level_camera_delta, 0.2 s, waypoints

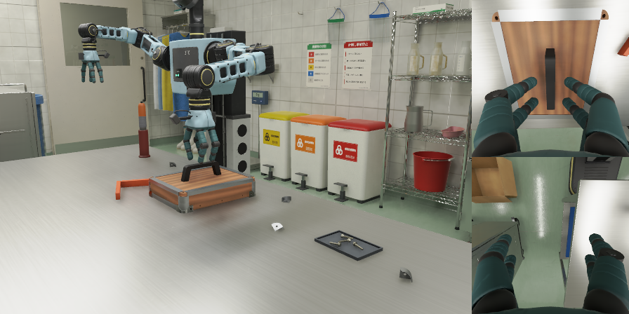R -674 60 1971, 0 100 0, 65 0 -76, 112, tips 19 -66 131, 19 66 131, -19 66 131, -19 -66 131. L -100 250 1144, 0 100 -1, -58 1 81, 39, tips 19 28 131, 19 -28 131, -19 -28 131, -19 28 131. Base. Camera 366, 0 22 98, 100 1 0

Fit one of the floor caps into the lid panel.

R500500500500500500500 L500499500500500500501t500500500i500500500m500500500r500500500 B500500500
